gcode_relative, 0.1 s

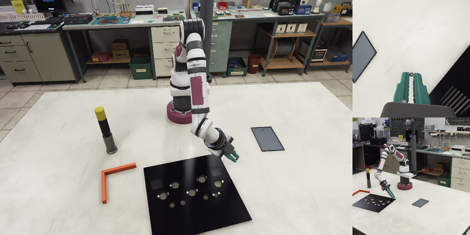R 364 174 69, -20 55 -81, 57 -61 -55, 6. Camera 883 -28 675, -78 -1 -62, 2 100 -3

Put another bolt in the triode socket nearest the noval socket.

G91 G1 X7.6 Y-9.9 Z-1.2 A-1.1 B-4.2 C5.9 S0.1
